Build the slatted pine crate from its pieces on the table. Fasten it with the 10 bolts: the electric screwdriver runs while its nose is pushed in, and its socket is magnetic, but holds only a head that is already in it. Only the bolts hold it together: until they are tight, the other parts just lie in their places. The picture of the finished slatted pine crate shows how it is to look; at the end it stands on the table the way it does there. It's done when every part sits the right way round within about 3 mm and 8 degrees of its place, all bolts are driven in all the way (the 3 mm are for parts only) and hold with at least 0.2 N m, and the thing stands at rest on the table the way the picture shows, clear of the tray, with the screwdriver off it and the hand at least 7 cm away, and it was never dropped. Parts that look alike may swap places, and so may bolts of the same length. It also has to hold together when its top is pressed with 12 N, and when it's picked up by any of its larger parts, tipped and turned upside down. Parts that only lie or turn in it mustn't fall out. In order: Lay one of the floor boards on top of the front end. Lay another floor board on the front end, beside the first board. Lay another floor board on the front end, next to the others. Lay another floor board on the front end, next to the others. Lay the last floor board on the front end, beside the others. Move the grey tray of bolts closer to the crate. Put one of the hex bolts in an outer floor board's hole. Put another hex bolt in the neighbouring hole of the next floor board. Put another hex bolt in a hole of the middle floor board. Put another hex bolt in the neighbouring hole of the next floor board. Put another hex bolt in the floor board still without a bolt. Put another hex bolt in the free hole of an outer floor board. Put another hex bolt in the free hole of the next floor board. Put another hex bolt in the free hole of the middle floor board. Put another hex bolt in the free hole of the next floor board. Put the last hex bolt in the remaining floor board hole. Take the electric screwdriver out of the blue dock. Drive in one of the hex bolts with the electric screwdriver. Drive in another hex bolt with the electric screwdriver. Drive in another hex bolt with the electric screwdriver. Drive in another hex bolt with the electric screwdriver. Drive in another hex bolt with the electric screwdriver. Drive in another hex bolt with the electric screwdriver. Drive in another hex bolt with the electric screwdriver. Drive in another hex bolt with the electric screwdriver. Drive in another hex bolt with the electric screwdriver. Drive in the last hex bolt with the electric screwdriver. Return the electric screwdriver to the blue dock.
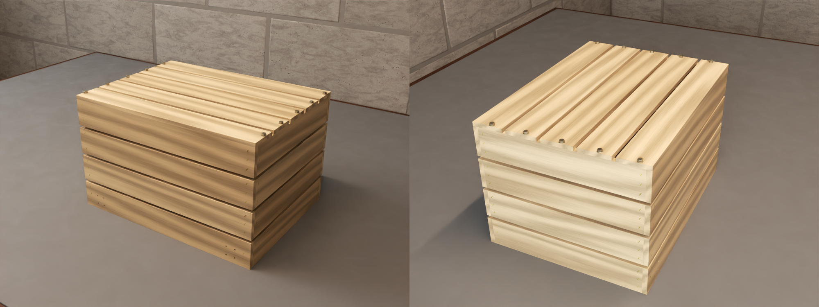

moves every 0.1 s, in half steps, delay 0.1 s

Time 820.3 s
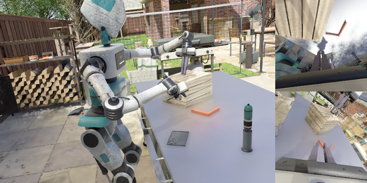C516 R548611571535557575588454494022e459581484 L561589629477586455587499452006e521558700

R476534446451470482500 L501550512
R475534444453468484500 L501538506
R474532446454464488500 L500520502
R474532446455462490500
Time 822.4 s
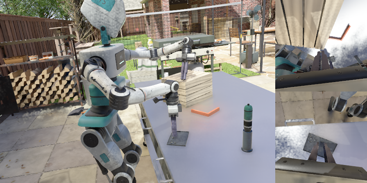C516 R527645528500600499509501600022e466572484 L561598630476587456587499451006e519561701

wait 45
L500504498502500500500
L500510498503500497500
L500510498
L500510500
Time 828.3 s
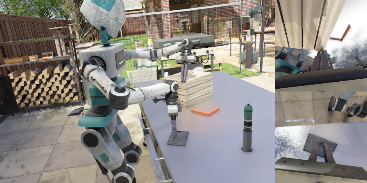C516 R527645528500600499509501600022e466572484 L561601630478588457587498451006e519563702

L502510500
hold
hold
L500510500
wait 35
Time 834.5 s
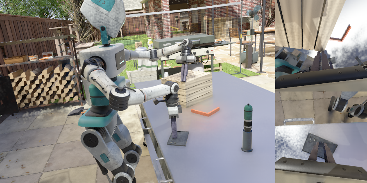C516 R527648528500600499506501600022e466573485 L561601630478588457587498451006e519563702

R500512500
R500512500
hold
R500504500
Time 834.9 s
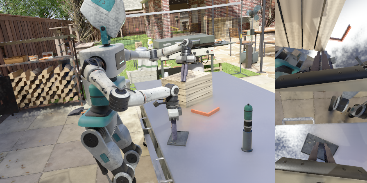C516 R527650528500600499506501600022e466574485 L561601630478588457587498451006e519563702

hold
R500504500500500500478 L500506500500500502514
L500506500500500502506
hold
hold
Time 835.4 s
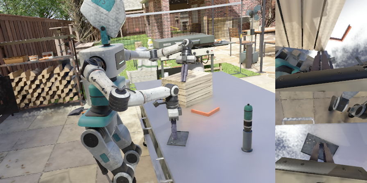C516 R527650528500600499506501600015e466574485 L561601630477587457587499451011e519563702

R500504500
hold
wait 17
R502502500
R505494497
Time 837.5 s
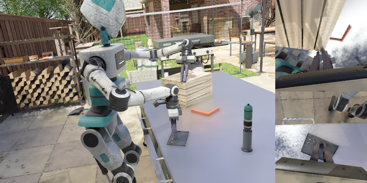C516 R527650528500600499506501600015e466574485 L561601630477587457587499451012e519563702

R509486496
R513490495
R513502495
R509510496
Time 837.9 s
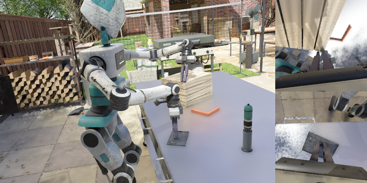C516 R529648527500600499506501600015e467573485 L561601630477587457587499451012e519563702

R503512497500500500514
R500510500500500500509
R500504500
hold
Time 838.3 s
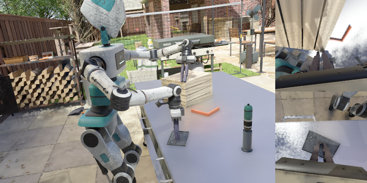C516 R530650527500600499506501600023e467574486 L561601630477587457587499451012e519563702

hold
hold
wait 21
R500498498
R500484498500506500500
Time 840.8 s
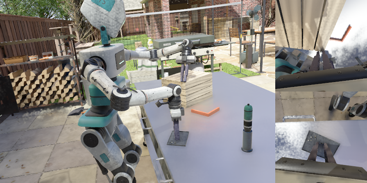C516 R530650527500600499506501600024e467574486 L561601630477587457587499451012e519563702

R500474500500516500500
R500480502500534500500
R500488500500548500500
R500494502500556500500
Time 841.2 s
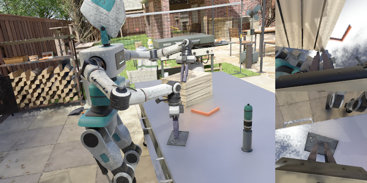C516 R530646527500600499525501597024e467573485 L561601630477587457587499451012e519563702

R500494502500558500486
R498494502500558500500
R498496500500558500500
R500496502500560500500e502498500
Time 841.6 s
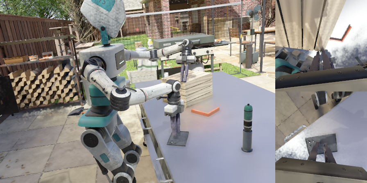C516 R530644527500600500568501573022e467574486 L561601630477587457587499451012e519563702

R500496502500560500500
R500496502500558500500
R498496502500558500500
R498494502500560500500
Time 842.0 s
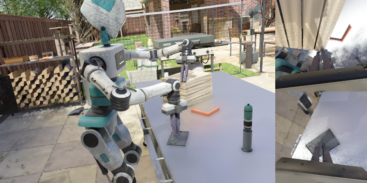C516 R530643527499600500591501540010e467574486 L561601630477587457587499451012e519563702

R500496500500560500500
R500496500502560500500
R500496502502560500500
R498496502500558500500
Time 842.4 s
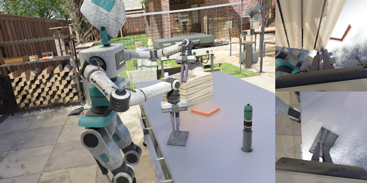C516 R530642527500600501600500495010e467575486 L561601630477587457587499451012e519563702

R500496502500558500500
R500496502500560500500
R500496502500560502500
R498494502500558500500
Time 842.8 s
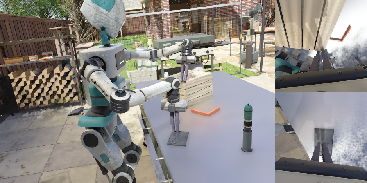C516 R530641528500600501587500452010e467576486 L561601630477587457587499451012e519563702

R498496500500558500500
R500496500500560500500
R500496502500560500500
R498496502500558500500
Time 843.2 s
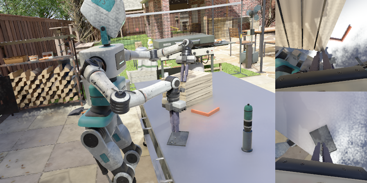C516 R529640528500600501552501415010e466578487 L561601630477587457587499451012e519563702

R500496502500558500500
R500496502500558500500
R498496500500560500500
R498494500500560500500
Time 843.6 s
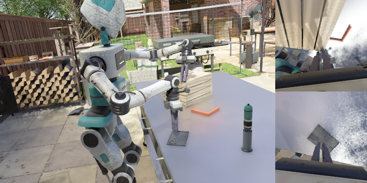C516 R529639528501600501515501401010e466579487 L561601630477587457587499451012e519563702

R500496500500558500500
R500496502500558500500
R498496502500560502500
R498496500500560502500
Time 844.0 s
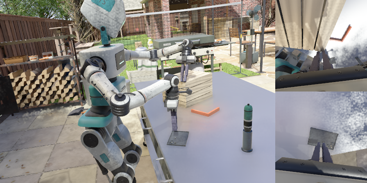C516 R528638528501600501470501405010e466580488 L561601630477587457587499451012e519563702

R500496500500560500500
R500496502500558500500
R500496502498558500500
R500496502498560500500
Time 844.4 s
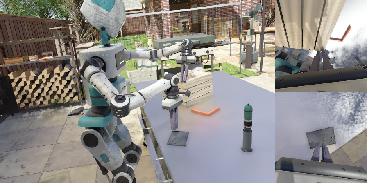C516 R528637528501600500431501428010e466582489 L561601630477587457587499451012e519563702

R500496502500560500500
R498494502500558500500e500500500
R498496502500558500500e503490495
R500500500500558500500
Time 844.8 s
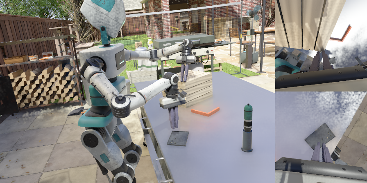C516 R528635529501600500404501471010e466583489 L561601630477587457587499451012e519563702

R500510500500554500500
R498528502500544500500
R500540502500530500500
R500540500500514500500
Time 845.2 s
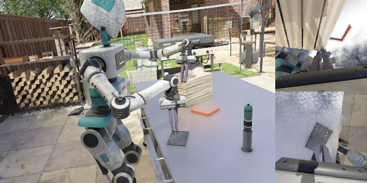C516 R527640529501600499400501502010e466585490 L561601630477587457587499451012e519563702

R500528500
R500514500500500500500
hold
hold
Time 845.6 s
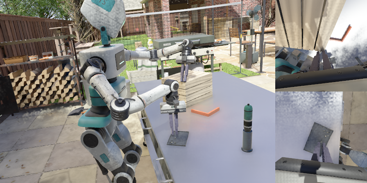C516 R527645529501600499400501506010e464587491 L561601630477587457587499451012e519563702

hold
hold
hold
hold
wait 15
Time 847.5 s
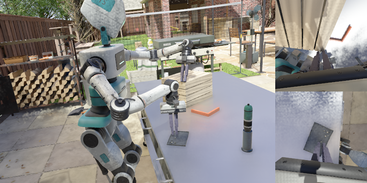C516 R527644529501600499400501506010e464587491 L561601630477587457587499451012e519563702

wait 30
R502502500
R502512500
R502522502
R500520502
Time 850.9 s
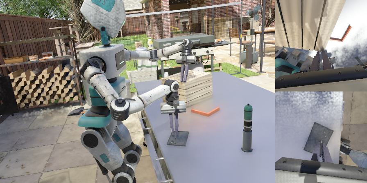C516 R528645529501600499400501506010e464587491 L561601630477587457587499451012e519563702

R500514500
R502512500
R502512500
hold
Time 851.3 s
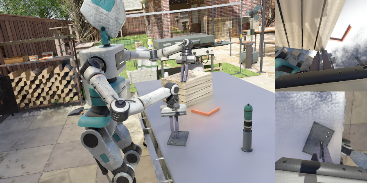C516 R528649530501600499400501506010e464589491 L561601630477587457587499451012e519563702

hold
hold
R500502500500500500490
hold
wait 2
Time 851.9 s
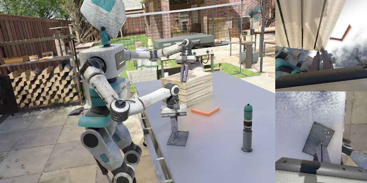C516 R528650530501600499400501506002e464589491 L561601630477587457587499451012e519563702

hold
hold
hold
hold
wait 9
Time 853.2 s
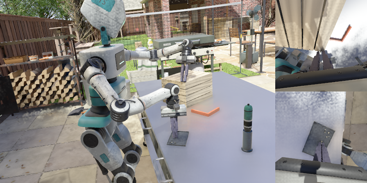C516 R528650530501600499400501506002e464589491 L561601630477587457587499451012e519563702

hold
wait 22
R500494500 L500496498
R500474498 L499480496
R500448498 L500462482
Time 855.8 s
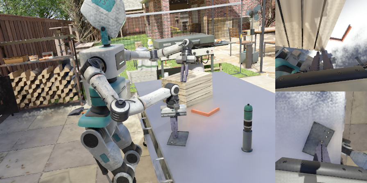C516 R528649530501600499400501506002e464589491 L561601630477588458587499451012e519563701

R500426500 L503452456498498500500
R500412502e521448483 L504452434497496503500
R498402502e523424476 L503454420497496503500
R498398500e521414477 L502456416496496501500
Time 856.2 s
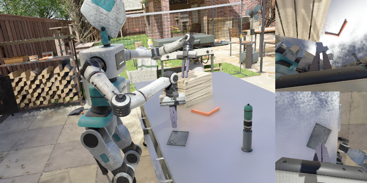C516 R528631530501600499400501506002e467582489 L561591619477587456588500453012e523559695

R500398500e520412481 L502458416496494501500
R500396500502498502500e515412486 L499476424497496503500e514482452
R500396502e512410491 L495506440496498501500
R506402507503490497500e505416495 L491526459
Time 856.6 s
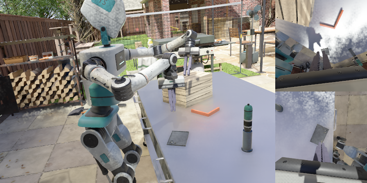C516 R528608530501600500400501505002e471562484 L561584601477585453589500455012e527554682

R510412518510474492500 L490530475
R515438529516462488500 L495522487e499516496
R518478535519454483500e490500494
R521500540520448481500
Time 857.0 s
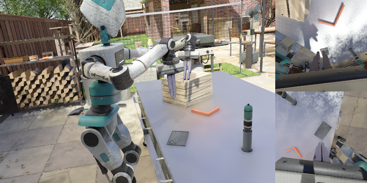C516 R530592535507599509402508483002e472550484 L559590596477585452590499456012e527557680

R519508541520446477500 L500498500
R519512541519448475500
R519508541519450473500
R517508541516450470500e484536493 L500500500
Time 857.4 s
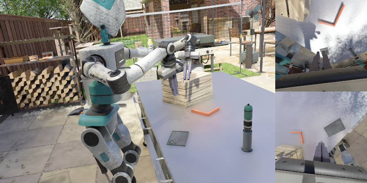C516 R535594544517594531422532446002e467555481 L560589596477585452590499456012e527556680

R517508541513450466500
R519508541513452466500
R521506540513454464500
R519508539512456461500
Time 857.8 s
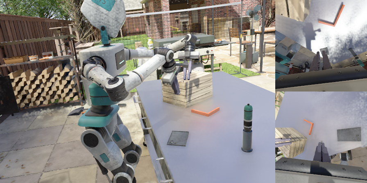C516 R539596552525585546453552428002e465561481 L560589596477585452590499456012e527557680

R517506537511458459500
R519504539509458457500
R519506539508460455500
R519506539508462453500
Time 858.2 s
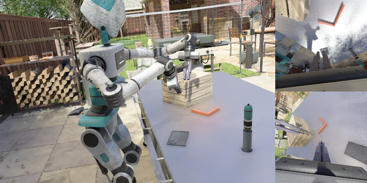C516 R544597562533570563503566425002e461569481 L560589596477585452590499456012e527557680

R519506539506464452500
R519506539505466450500
R519506539505470448500
R518504537504472446500
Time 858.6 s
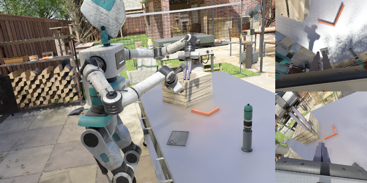C516 R547598570538556574541561432002e459575482 L560589596477585452590499456012e527557680

R517504537502474446500
R516504535502478444500
R517504537502480444500
R519504539501482442500
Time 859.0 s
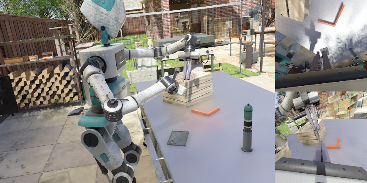C516 R551599578543537582574538445002e458585486 L560589596477585452590499456012e527557680

R520502545501484442500
R524498552501486449500
R528496559498492464500
R527494556500496480500
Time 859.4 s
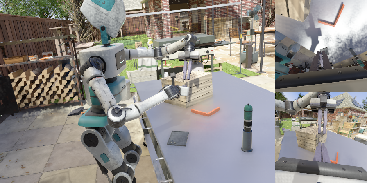C516 R556599589544518588589506455002e459598496 L560589596477585452590499456012e527557680

R521494540500498492500
R513496524
R505498511
hold
